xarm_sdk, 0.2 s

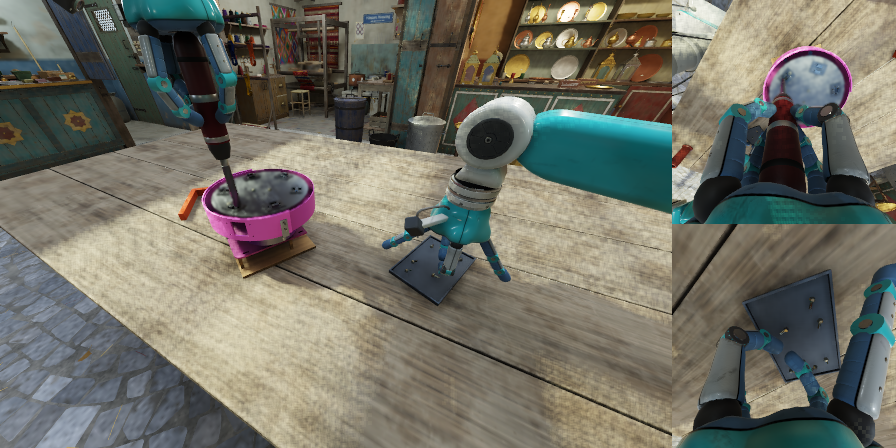R 448 -135 35, 0 0 -100, 97 -25 0, 8, tips 0 -11 111, 96 0 109, 0 11 111, -90 0 114. L 447 204 262, 1 -4 -100, 34 94 -4, 23, tips 0 18 122, 20 0 122, 0 -18 122, -16 0 123. Base. Head 7 37. Camera 162 11 317, 80 10 -60, 13 -99 0
right.set_servo_cartesian([448.0, -134.8, 34.8, -179.7, 0.0, 75.7])
right.set_gripper_position(52)
right.move_thumb(0.0, -10.6, 110.9)
right.move_index(96.1, 0.0, 108.7)
right.move_middle(0.0, 10.5, 110.8)
right.move_ring(-90.0, 0.0, 113.8)
left.set_servo_cartesian([446.7, 203.9, 262.3, -178.0, 1.2, 160.3])
left.set_gripper_position(153)
left.move_thumb(0.0, 18.1, 122.2)
left.move_index(20.2, 0.0, 122.5)
left.move_middle(0.0, -18.0, 122.1)
left.move_ring(-16.3, 0.0, 122.6)
base.move(0.0, 0.0, 0.0)
head.move(7.2, 36.7)

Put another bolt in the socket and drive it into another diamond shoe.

right.set_servo_cartesian([448.5, -134.6, 34.7, -179.7, 0.0, 75.7])
right.set_gripper_position(53)
right.move_thumb(0.0, -10.7, 110.9)
right.move_index(96.2, 0.0, 108.9)
right.move_middle(0.0, 10.9, 110.9)
right.move_ring(-93.7, 0.0, 110.5)
left.set_servo_cartesian([447.4, 204.9, 257.5, -178.0, 1.3, 160.3])
left.set_gripper_position(52)
left.move_thumb(2.0, -3.8, 109.2)
left.move_index(-16.9, -2.0, 94.5)
left.move_middle(9.0, 16.0, 98.1)
left.move_ring(10.6, -2.0, 105.6)
base.move(-0.1, 0.0, 0.0)
head.move(7.1, 36.7)
